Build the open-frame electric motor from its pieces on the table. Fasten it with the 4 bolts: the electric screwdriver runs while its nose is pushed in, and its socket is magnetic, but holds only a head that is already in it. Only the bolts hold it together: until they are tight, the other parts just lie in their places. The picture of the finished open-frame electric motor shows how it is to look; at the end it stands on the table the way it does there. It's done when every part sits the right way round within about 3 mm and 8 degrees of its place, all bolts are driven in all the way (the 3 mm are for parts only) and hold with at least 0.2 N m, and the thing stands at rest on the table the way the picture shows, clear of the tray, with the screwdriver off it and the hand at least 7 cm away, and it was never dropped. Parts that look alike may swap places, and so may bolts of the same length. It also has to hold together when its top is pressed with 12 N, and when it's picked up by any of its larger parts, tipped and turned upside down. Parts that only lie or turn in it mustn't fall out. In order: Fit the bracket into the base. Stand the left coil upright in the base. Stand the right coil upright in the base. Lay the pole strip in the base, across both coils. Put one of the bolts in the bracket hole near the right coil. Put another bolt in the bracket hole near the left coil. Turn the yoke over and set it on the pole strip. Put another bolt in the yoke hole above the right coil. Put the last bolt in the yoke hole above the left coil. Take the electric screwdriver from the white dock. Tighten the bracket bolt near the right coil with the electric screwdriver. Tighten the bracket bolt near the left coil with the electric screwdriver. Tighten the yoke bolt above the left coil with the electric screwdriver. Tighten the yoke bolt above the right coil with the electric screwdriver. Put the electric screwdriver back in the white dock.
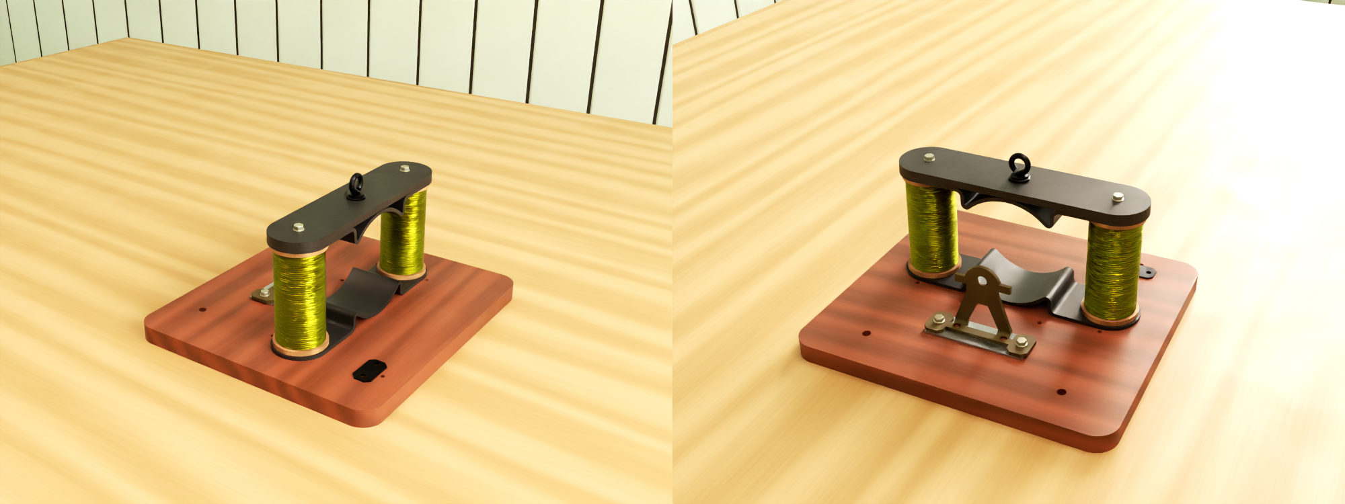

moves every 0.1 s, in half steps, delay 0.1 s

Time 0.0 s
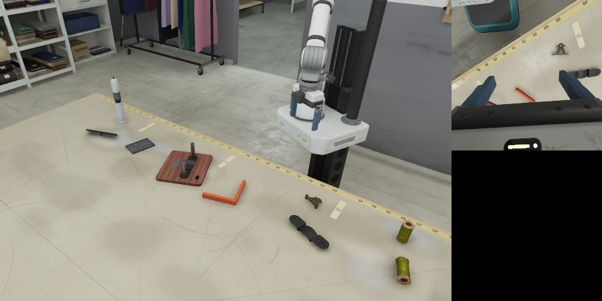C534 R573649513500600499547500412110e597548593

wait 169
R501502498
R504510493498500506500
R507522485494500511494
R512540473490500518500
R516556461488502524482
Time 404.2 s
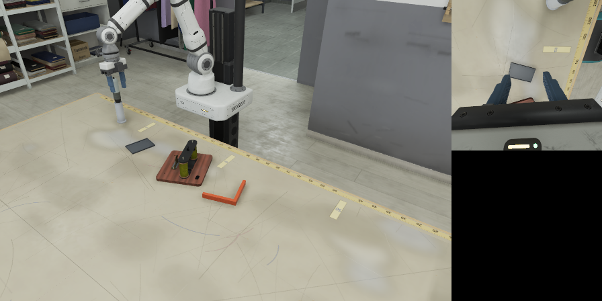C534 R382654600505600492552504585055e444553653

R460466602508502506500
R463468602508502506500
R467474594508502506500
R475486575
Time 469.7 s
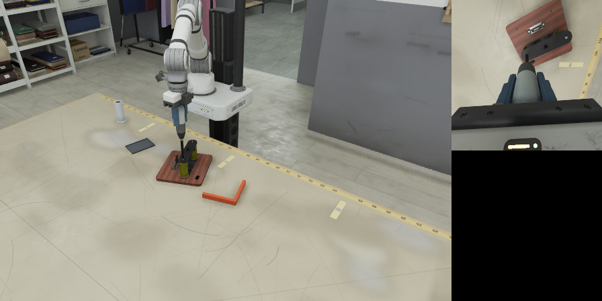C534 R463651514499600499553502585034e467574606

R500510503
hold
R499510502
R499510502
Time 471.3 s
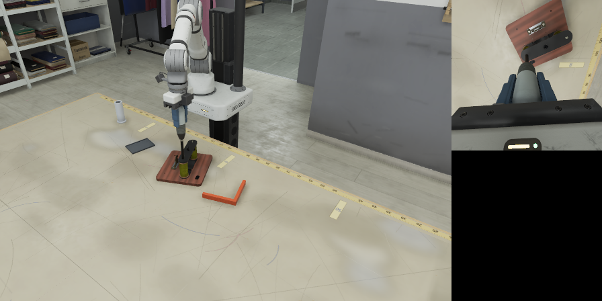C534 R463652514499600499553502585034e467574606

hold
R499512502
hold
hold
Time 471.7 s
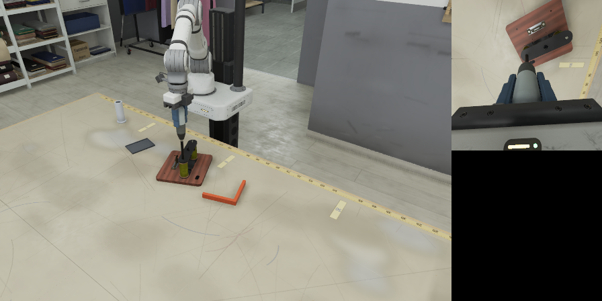C534 R463652514499600499553502585034e467574606

hold
hold
hold
hold
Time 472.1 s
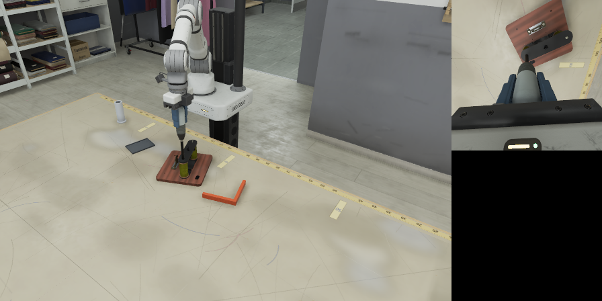C534 R462652514499600499553501585034e467574606

hold
hold
R500512503
hold
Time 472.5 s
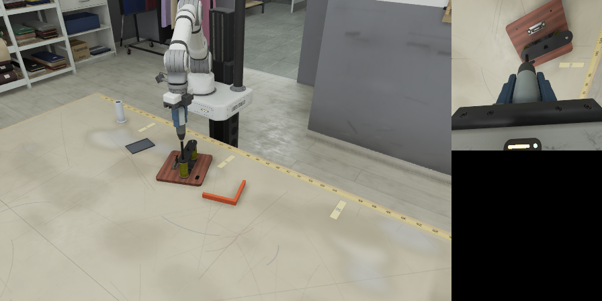C534 R462652514499600499553502585034e467574606

hold
R499510502
hold
hold
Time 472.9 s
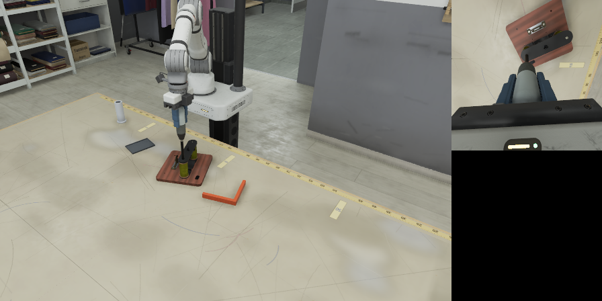C534 R463652514499600499553502585034e467574606

R500512503
hold
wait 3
R499510502
hold
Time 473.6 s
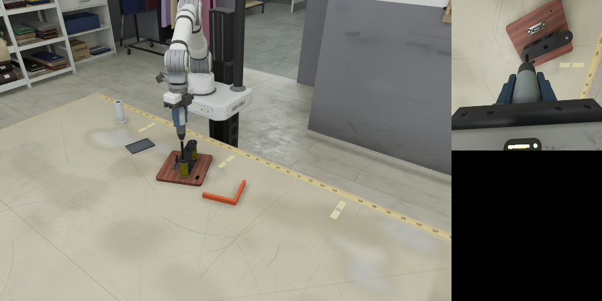C534 R463652514499600498553502585034e467574606

R499512502
hold
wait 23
R500508503
R500502503
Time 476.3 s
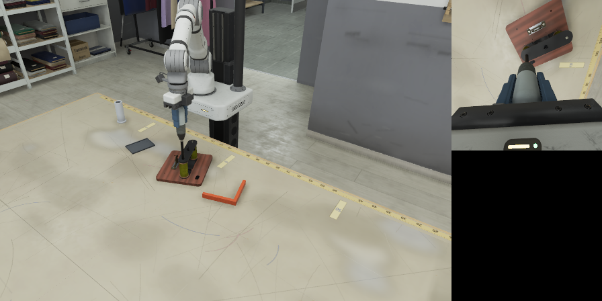C534 R463652514499600499553502585034e467574606

R499492502
R499480502
R499464504
R501442511
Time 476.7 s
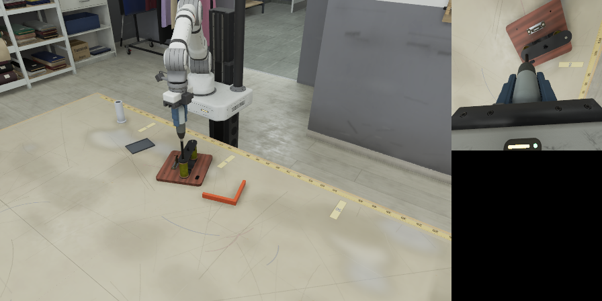C534 R462650514499600500553501585034e467574606

R507444526
R513456547
R519470575
R525482593
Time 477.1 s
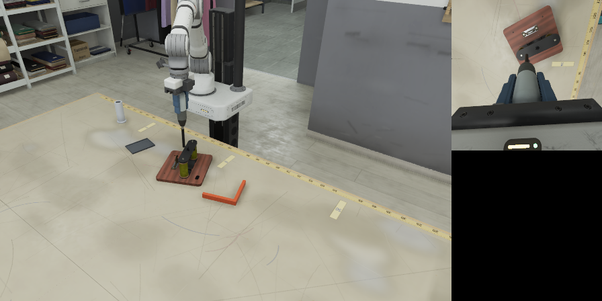C534 R464640521499600500553501585034e467569612

R524492597502500501500
R520494592
R513496573
R507498548
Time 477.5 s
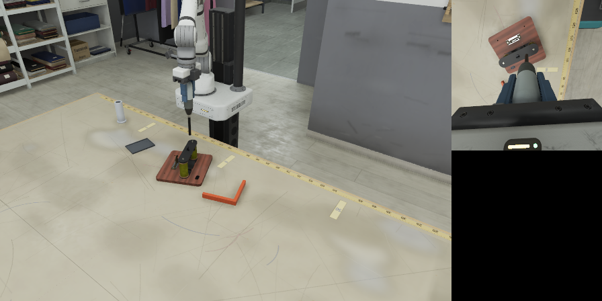C534 R468639541498600500553501585034e469558629

R503500521
R502500507
hold
hold
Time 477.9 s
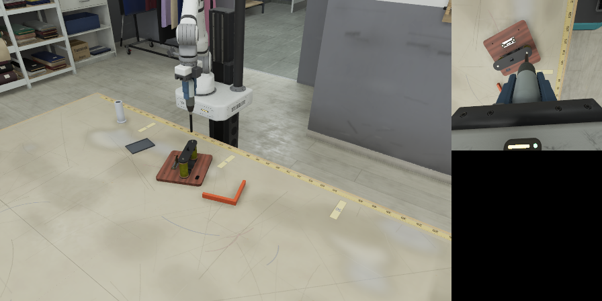C534 R469639545498600500553501585034e470555635

hold
hold
hold
hold
hold
hold
hold
R500498500
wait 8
R500504500
R500520500
R500536500
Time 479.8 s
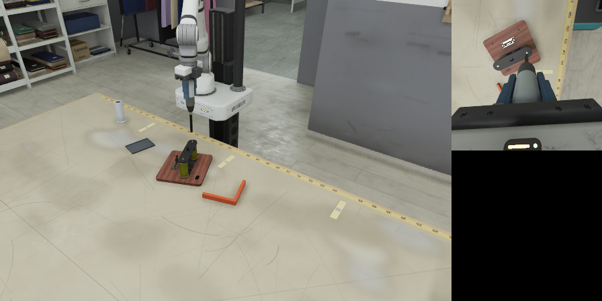C534 R469639545498600500553501585034e470555635

R500544503
R500538503
R500524500
R500510500
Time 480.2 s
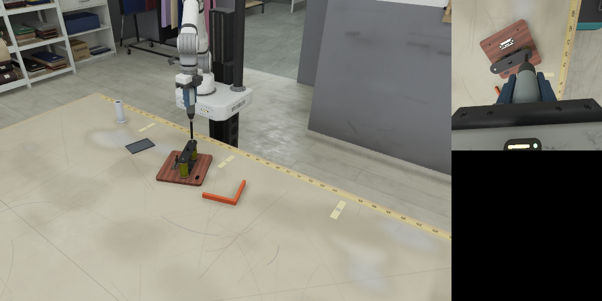C534 R469648545498600500553501585034e470556632

R500502500
R500502500
R500502500
hold
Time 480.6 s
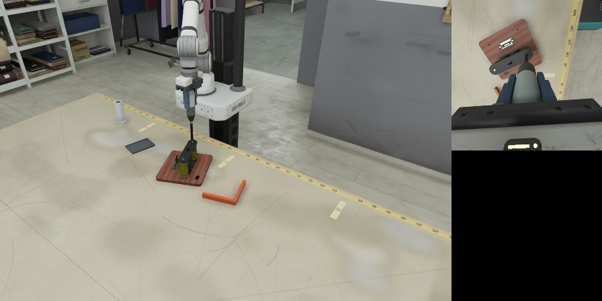C534 R469649545498600500553501585034e470557632

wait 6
R500502500
R500504500
R500506500
R500508500
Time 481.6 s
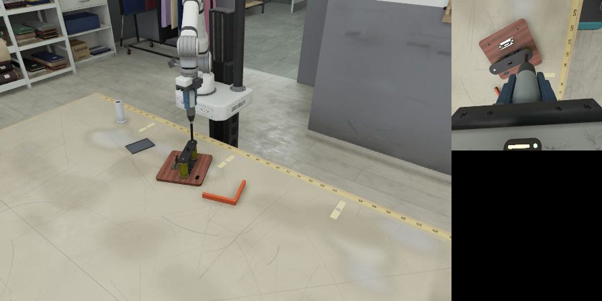C534 R469649545499600500553501585034e470557631

hold
R500506500
R499506502
R499508502
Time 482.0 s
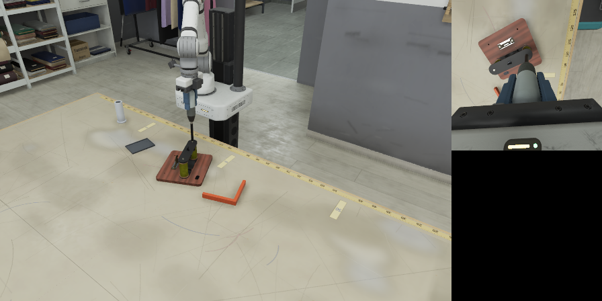C534 R469650545499600500553501585034e470557631

hold
hold
R500506500
R500508500
